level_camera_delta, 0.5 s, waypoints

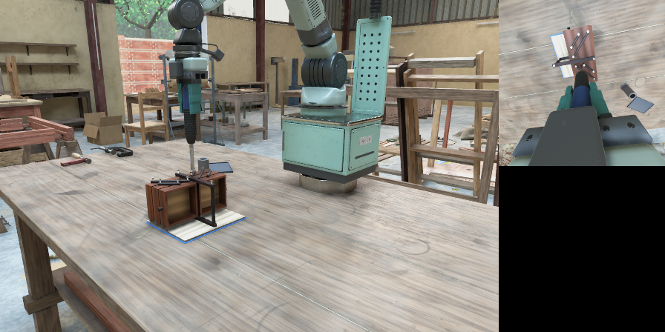R -151 96 932, 0 100 0, -72 0 70, 31. Camera 389, 0 26 97, 100 1 0

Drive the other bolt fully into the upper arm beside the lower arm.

R497499496500500500469
